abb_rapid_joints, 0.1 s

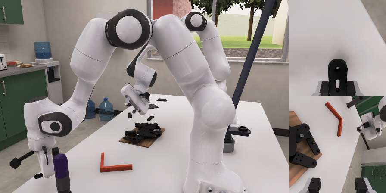R joints 12 19 14 133 97 51 -29, 498 -16 153, 0 90 -44, 50 38 78, 48. L joints -18 32 3 120 -3 28 -142, 620 509 53, 0 0 -100, 77 -63 0, 21. Camera 18 1080 545, 33 -91 -26, -94 -34 -1
T_ROB_R: MoveAbsJ [12.3,19.1,14.1,132.6,97.4,51.4,-28.9], vmax, fine, tool0;
T_ROB_R: g_MoveTo 47.5;
T_ROB_L: MoveAbsJ [-17.6,31.7,2.6,120.0,-3.0,28.3,-142.0], vmax, fine, tool0;
T_ROB_L: g_MoveTo 21.5;

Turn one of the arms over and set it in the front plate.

T_ROB_R: MoveAbsJ [10.4,20.7,14.0,131.9,98.6,56.2,-23.8], vmax, fine, tool0;
T_ROB_L: g_MoveTo 17.1;
